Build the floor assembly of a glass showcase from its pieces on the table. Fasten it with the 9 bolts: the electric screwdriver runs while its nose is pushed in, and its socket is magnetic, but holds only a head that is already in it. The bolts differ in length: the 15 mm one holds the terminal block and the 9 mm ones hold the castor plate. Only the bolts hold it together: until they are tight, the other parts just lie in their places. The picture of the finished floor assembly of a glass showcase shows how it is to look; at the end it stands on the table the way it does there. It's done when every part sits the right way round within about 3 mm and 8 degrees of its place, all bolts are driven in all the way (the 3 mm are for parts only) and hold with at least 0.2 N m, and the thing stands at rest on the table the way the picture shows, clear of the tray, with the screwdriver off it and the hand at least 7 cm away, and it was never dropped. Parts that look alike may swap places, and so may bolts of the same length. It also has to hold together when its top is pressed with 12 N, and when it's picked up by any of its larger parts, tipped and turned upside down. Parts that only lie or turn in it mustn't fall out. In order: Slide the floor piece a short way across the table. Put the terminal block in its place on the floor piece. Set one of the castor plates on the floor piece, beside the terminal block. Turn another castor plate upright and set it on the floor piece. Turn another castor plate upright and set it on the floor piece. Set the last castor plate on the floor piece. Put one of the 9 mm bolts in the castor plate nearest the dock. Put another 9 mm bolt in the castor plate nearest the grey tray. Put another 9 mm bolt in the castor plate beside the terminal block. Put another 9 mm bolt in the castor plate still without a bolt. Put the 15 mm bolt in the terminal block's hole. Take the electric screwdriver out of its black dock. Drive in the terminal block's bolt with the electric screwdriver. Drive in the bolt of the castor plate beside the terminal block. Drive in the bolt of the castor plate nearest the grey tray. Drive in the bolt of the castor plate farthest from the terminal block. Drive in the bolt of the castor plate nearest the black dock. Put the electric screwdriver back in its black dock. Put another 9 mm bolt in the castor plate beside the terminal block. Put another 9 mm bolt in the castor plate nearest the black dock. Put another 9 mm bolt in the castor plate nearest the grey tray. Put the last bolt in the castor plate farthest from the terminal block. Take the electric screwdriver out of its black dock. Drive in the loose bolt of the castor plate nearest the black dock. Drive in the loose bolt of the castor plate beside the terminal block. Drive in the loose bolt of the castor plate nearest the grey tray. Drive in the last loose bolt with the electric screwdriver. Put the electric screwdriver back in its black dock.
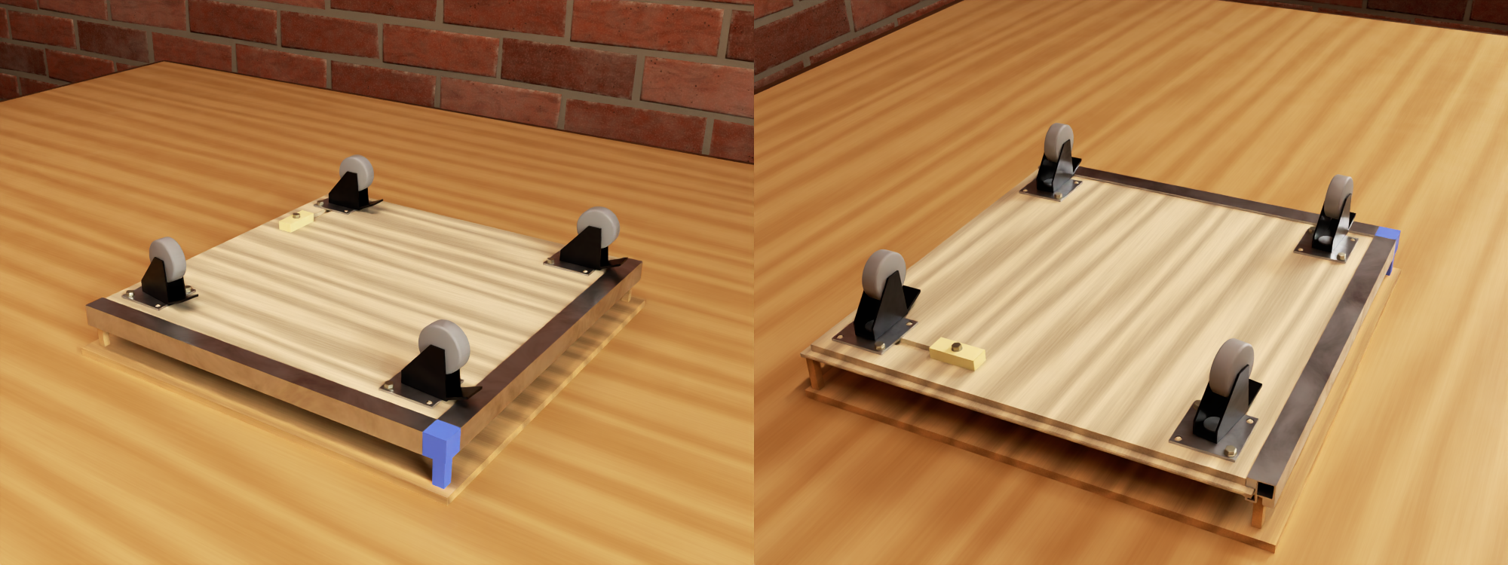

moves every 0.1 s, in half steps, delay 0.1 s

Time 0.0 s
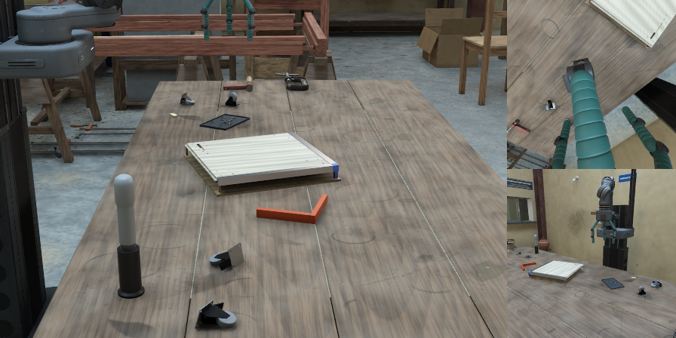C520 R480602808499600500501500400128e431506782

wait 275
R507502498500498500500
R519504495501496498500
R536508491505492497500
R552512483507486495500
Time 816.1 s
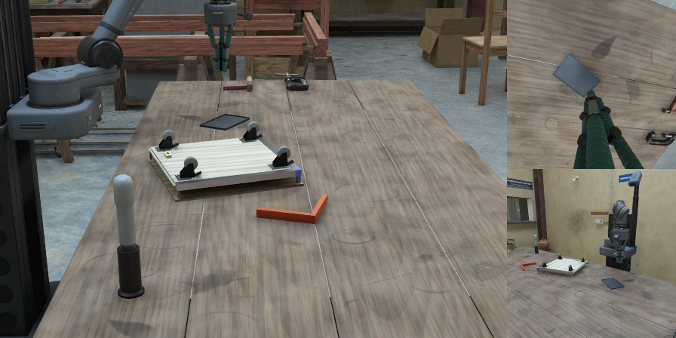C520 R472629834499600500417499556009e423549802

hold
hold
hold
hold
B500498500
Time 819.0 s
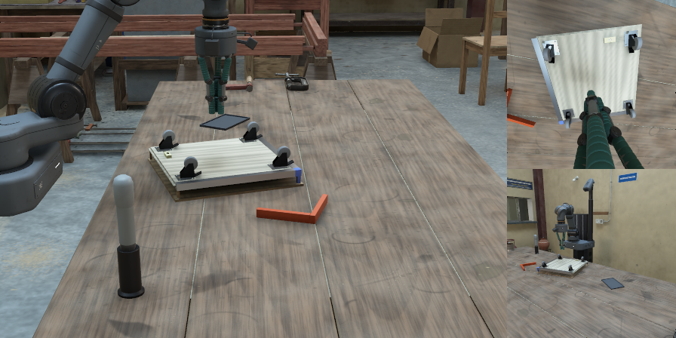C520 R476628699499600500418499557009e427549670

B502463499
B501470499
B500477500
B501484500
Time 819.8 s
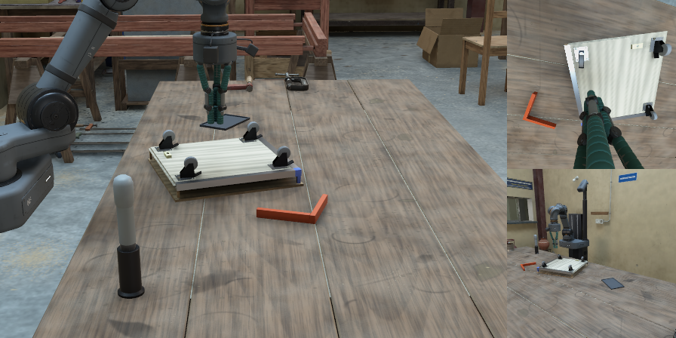C520 R477628680499600500418499558009e427549649

hold
hold
hold
hold
hold
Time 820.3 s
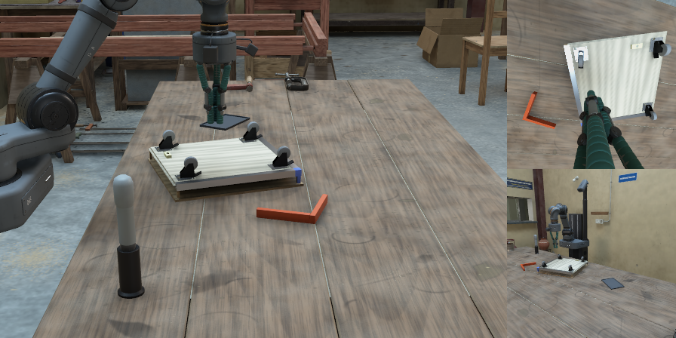C520 R477628680499600500418499558009e427549649

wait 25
B500496500
B500484500
B501468500
B502455500
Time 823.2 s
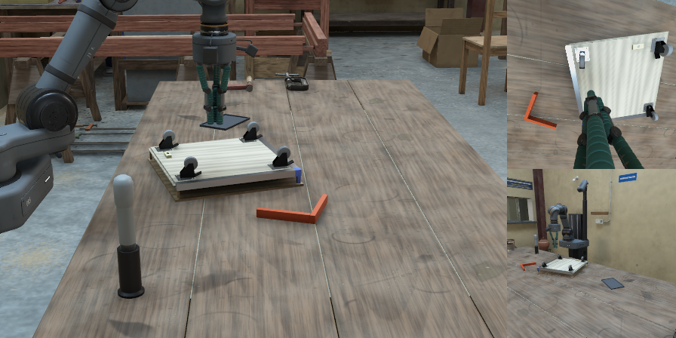C520 R476628678499600500418499558009e427549646

B502450500
B501455501
B501466501
B501482500
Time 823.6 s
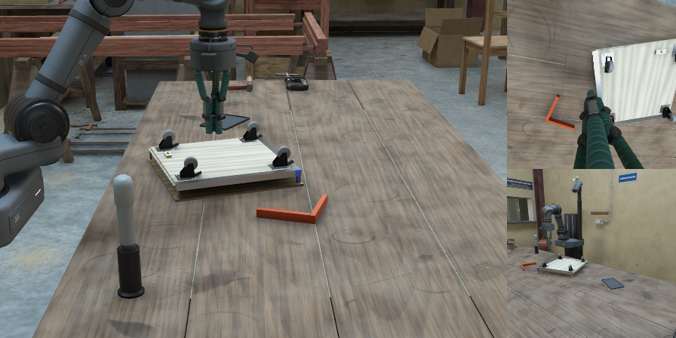C520 R477627657499600501418499558009e427549626

hold
hold
hold
hold
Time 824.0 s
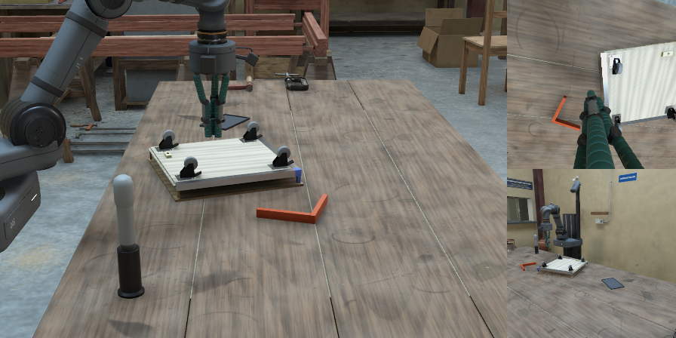C520 R477628652499600501418499558009e428549621

hold
hold
hold
hold
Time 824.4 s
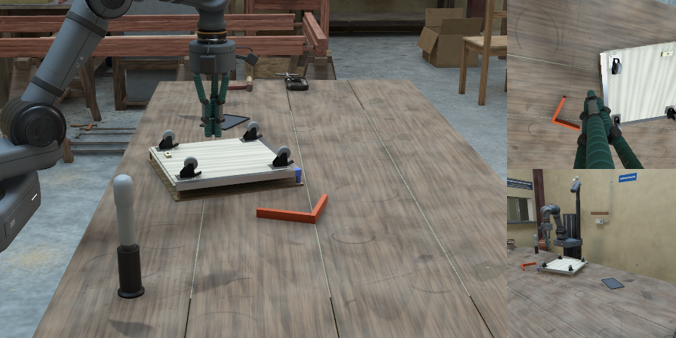C520 R477628653499600500418499558009e428549621

hold
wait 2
R502500501501494498500
R505500504501488498500
R508498506503478497500
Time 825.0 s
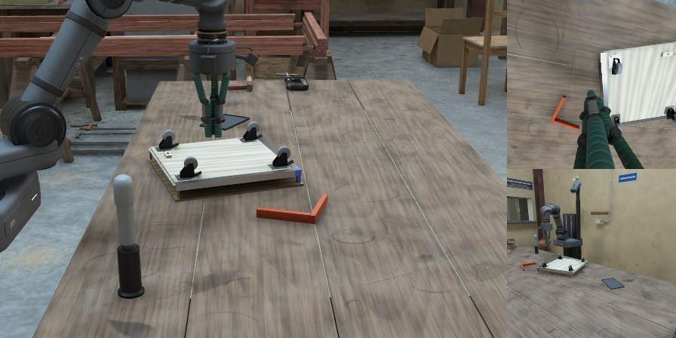C520 R477628653500600501417499556009e427549621

R512500510505468494500
R514500514506458492500
R517498514506448489500
R521498515506442487500
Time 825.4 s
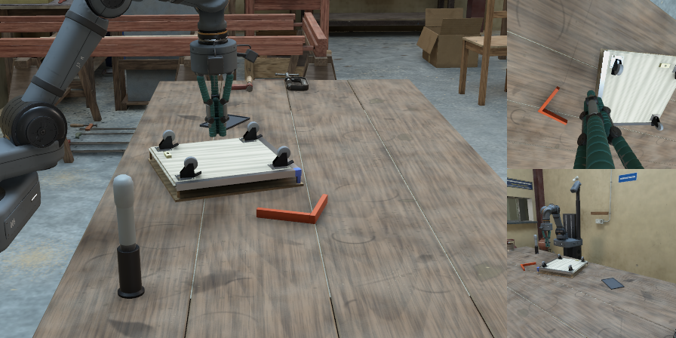C520 R480628655503600504406501535009e428549620

R521498515506440487500
R523498516504440485500
R522500518504440483500
R522500518502442481500
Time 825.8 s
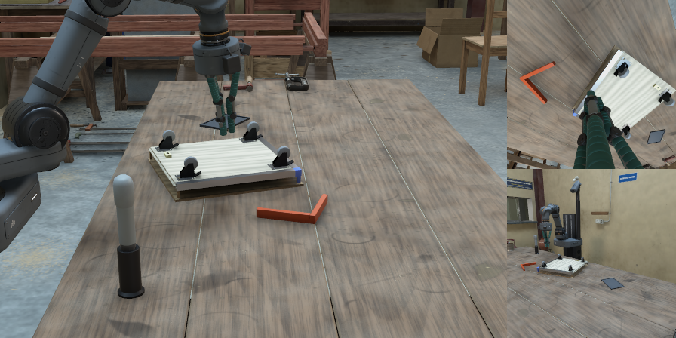C520 R484627658509599510401510496009e428548618

R522498518502442481500
R522498518501440480500
R522498518499440479500
R522498518498442477500
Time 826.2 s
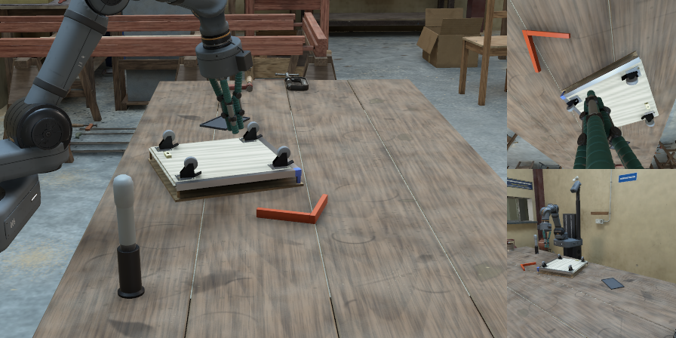C520 R489627663518597519418525448009e428547616

R522498518498444477500
R522498518496444476500
R523498519495444475500
R522498518493444474500
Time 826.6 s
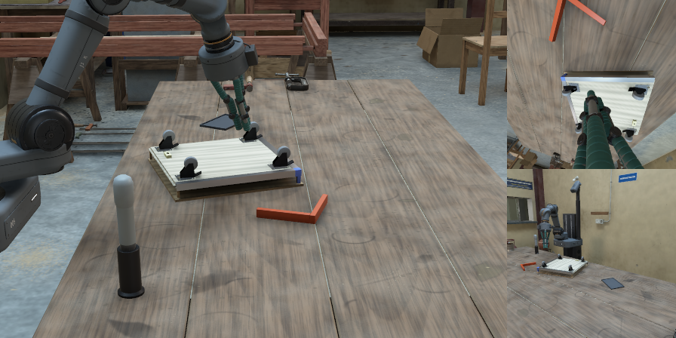C520 R494627666525593526454535418009e428546614

R520500516493444474500
R522498518493444471500
R525498517491446470500
R522498518490448468500
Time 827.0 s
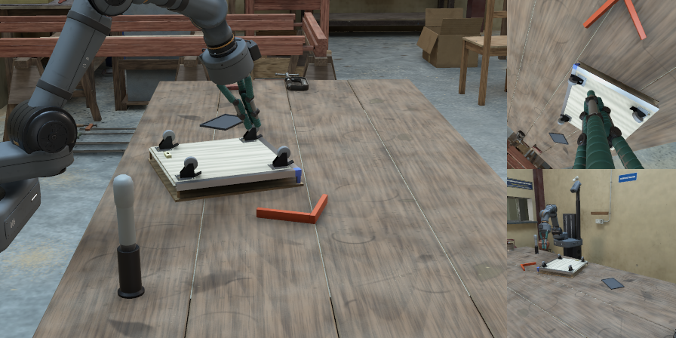C520 R499627670531589533500535406009e430547612

R520498519490448468500
R522500518487448469500
R523500516485450467500
R522498518487450466500
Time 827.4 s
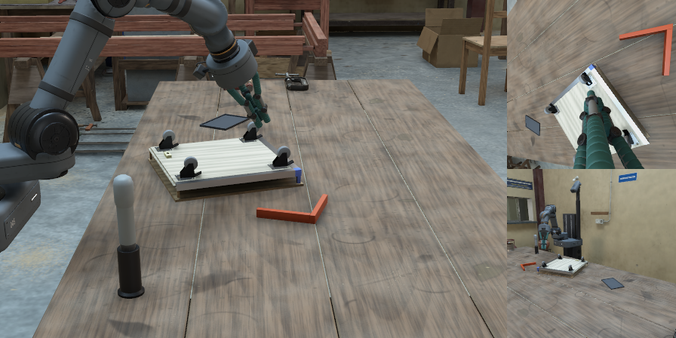C520 R504627674538584539545521413009e432547610

R520498519487450466500
R522500518485452465500
R522500518485454462500
R519502515487454466500
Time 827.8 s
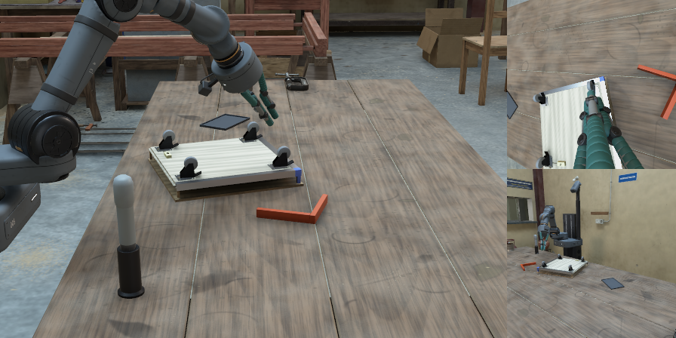C520 R509627678543578545576495435009e434549609

R516502513490456471500
R514502509495460478500
R509506508498462483500
R503508505503462490500
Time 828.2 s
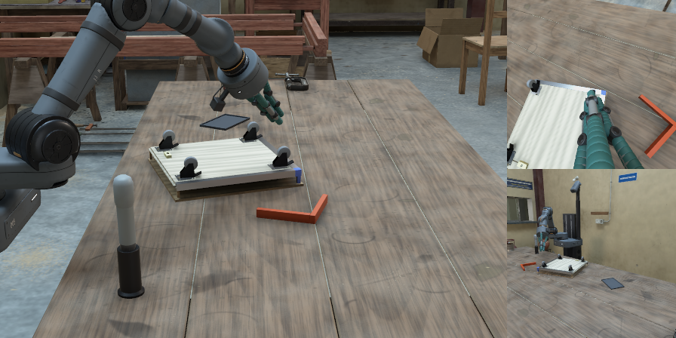C520 R513627681544572554589471465009e439553604

R499510504508464496500
R497510503513464497500
R496512505515464497500
R496512505517464498500
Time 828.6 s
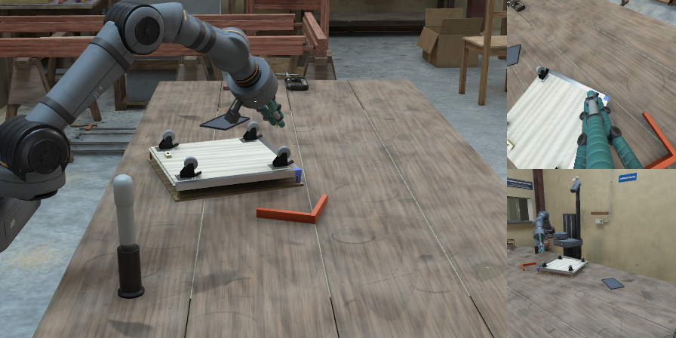C520 R513630682532567567594466489009e446564596

R495510503518466497500
R496512502519468495500
R496516502521470494500
R499524502519476492500
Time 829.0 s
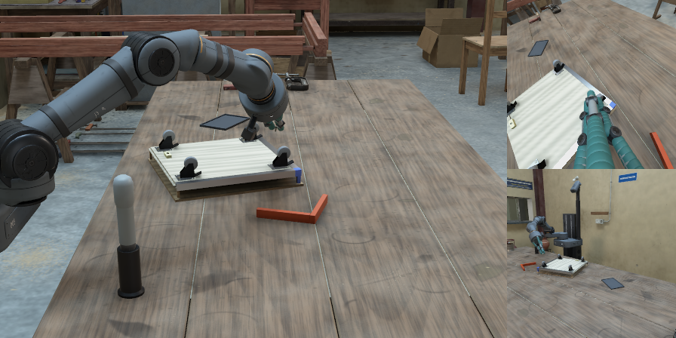C520 R512632683516557581593463508009e453577591

R500532503518480494500
R500542503514486496500
R499554502507492498500
R498556499504496498500
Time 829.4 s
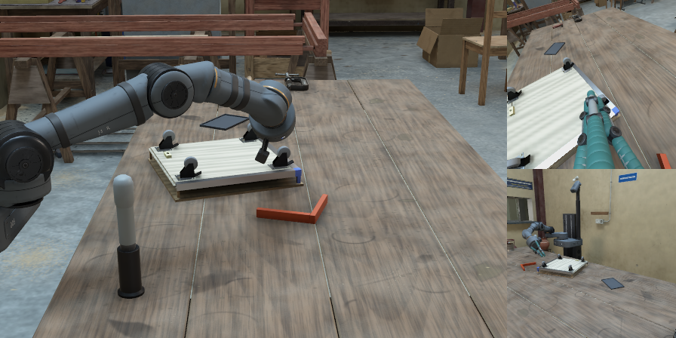C520 R512639684505546588589457517009e459591588

R500552497
R500544500
R500534500
R500520500
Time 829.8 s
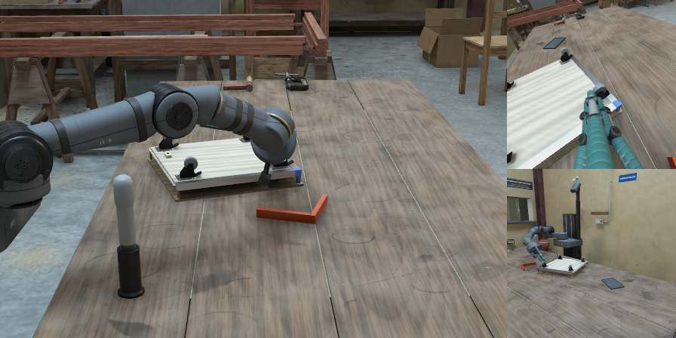C520 R512651683504545589588456518009e461600589

R500510500
hold
hold
hold
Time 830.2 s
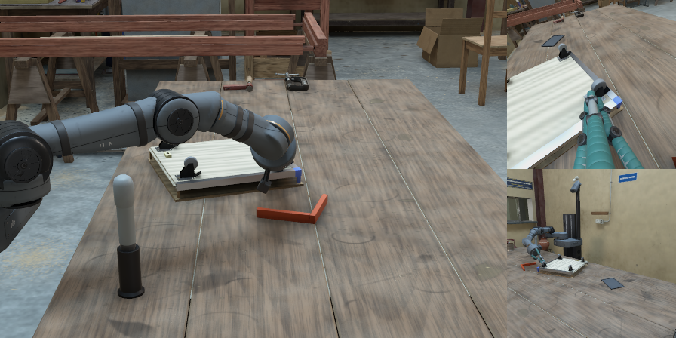C520 R512654684504545589588456518009e461602589

hold
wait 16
R500502500
R497504503
R495506506
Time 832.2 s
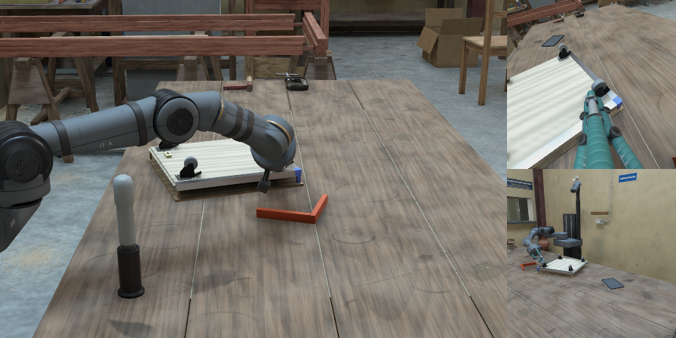C520 R512654683504545589588456518009e461602589

R496508505
R499508502
R500506500
hold
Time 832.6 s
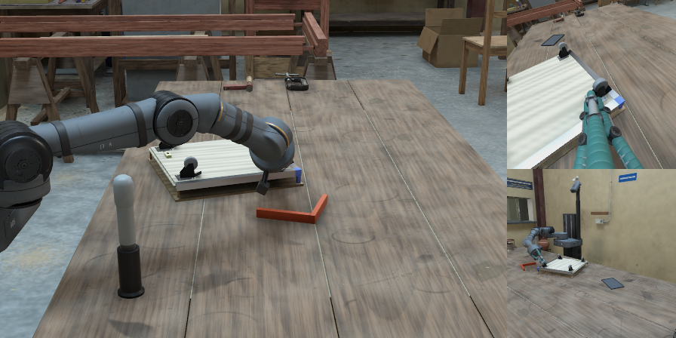C520 R511655684504545589588456518009e461603589

R500502500
R500502500
R500502500
hold
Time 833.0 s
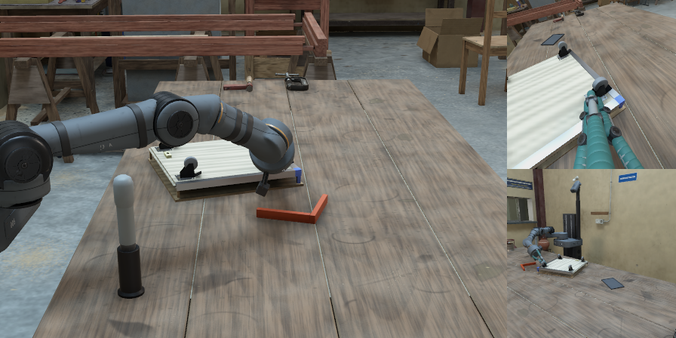C520 R511656684504545589588456518009e461603589

hold
R500502500
hold
R500500503
hold
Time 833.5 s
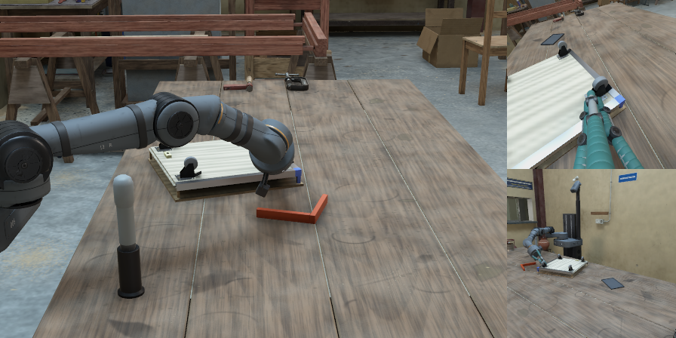C520 R511656684504545589588456518009e461603589

hold
hold
R500502500
hold
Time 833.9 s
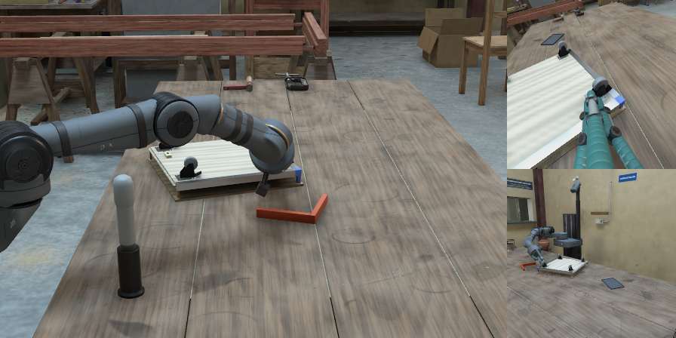C520 R511656685504545589588456518009e461603589

hold
hold
hold
hold
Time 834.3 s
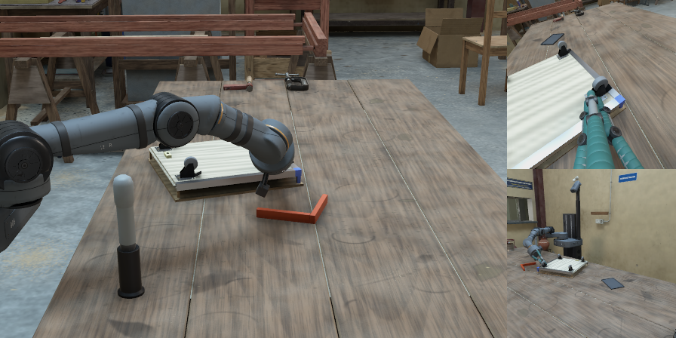C520 R511656684504545589588456518009e461603589

hold
hold
hold
hold
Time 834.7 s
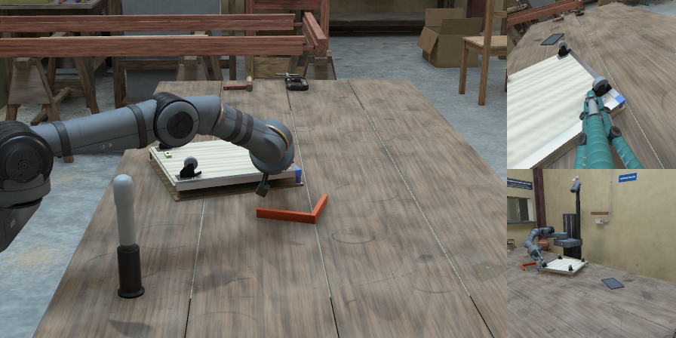C520 R511656684504545589588456518009e461603589

hold
R502500501500500500504
hold
R500500500
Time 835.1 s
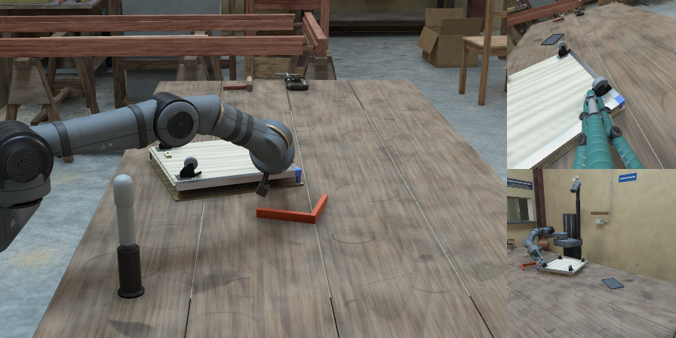C520 R511656685504545589588456518012e461603590

R496500499
R493500499
R493500499
hold
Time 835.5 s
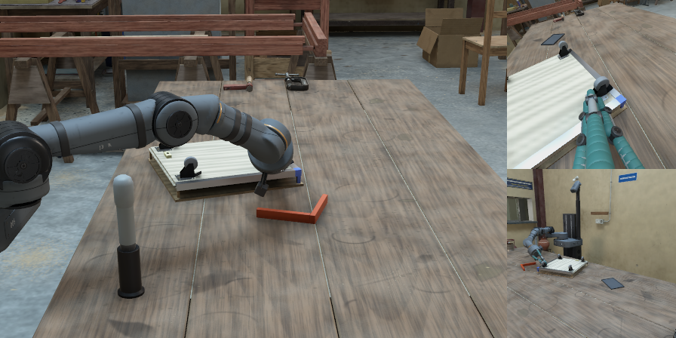C520 R510656684504545589588456518014e460603589

R497500497
R498498496
R498494493
R498490493
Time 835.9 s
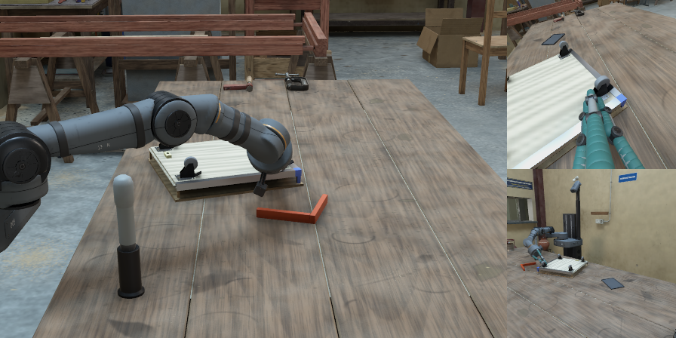C520 R510656684504545589588456518014e460603589

R499486492
R502480491
R504468493497500500500
R505456494492500501500
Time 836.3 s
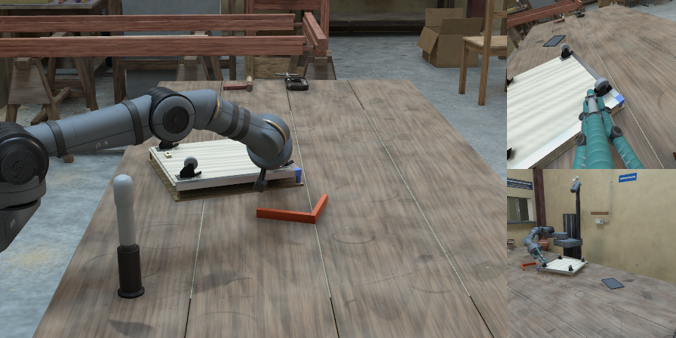C520 R510652682504545589588456518014e459600587

R506446499479500501500
R505444504467498502500
R502446507463498504500
R502454504462500502500
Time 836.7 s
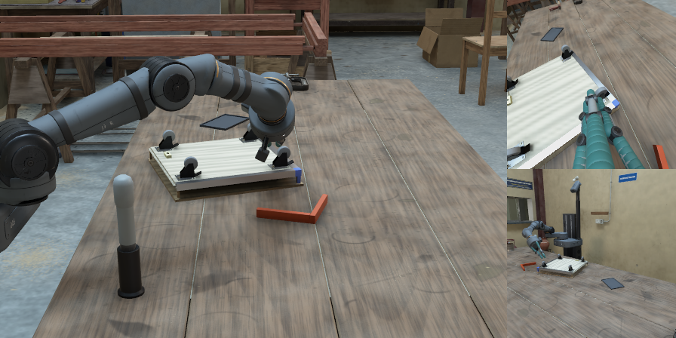C520 R511640682503560580588461526014e459587591

R500462503466502501500
R500470503472502500500
R500484500482500500500
hold
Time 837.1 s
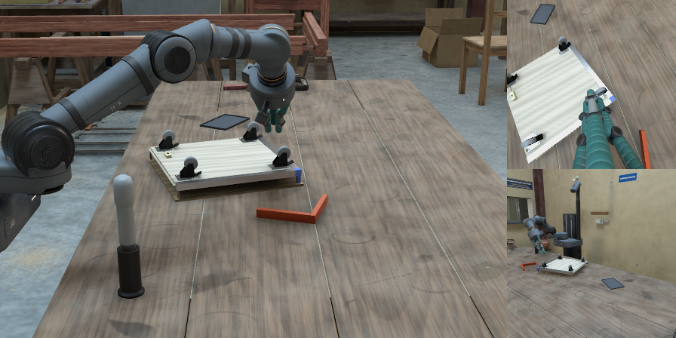C520 R511632683502576565589469534013e459576602

hold
R500500500
hold
hold
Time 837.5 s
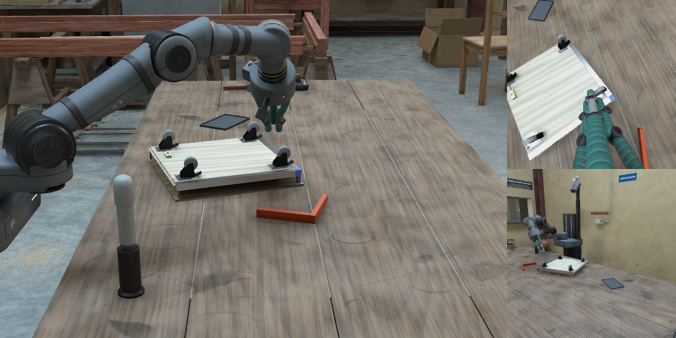C520 R511632682502577563589469534013e459576604

hold
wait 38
B500495500
B500485500
B501474500
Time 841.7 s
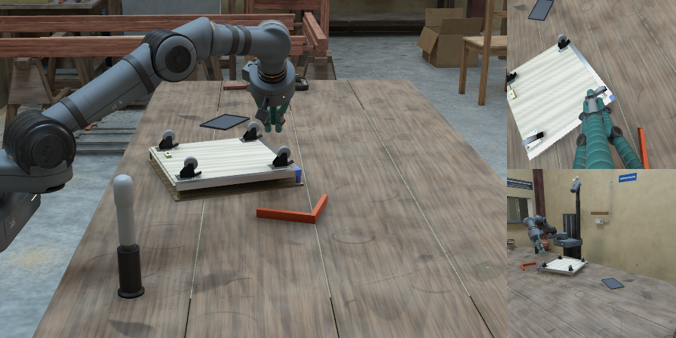C520 R511633682502578563589469535014e459576603

B502465501
B501456501
B501449501
B502442501
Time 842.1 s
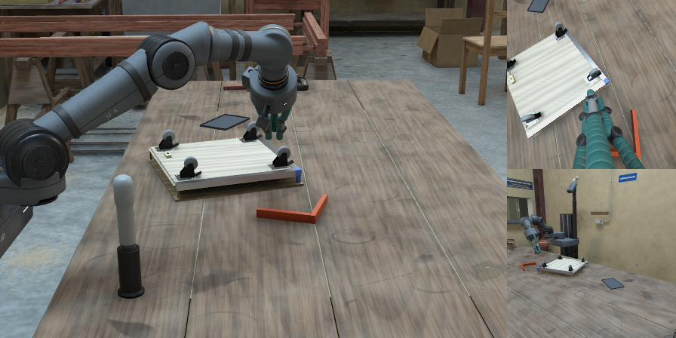C520 R511633665502578563589469535013e459576589

B502438501
B502435501
B502434501
B502435501
